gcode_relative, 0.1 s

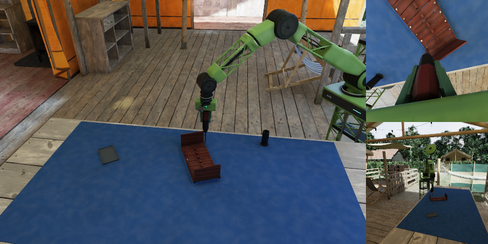R 1021 -149 206, 0 0 -100, 83 -56 0, 34. Base. Camera 1643 1026 1097, -32 -77 -56, -92 40 -3

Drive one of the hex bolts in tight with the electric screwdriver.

G91 G1 X0.3 Y0.2 Z-3.9 A0.0 B0.0 C0.0 S1.3
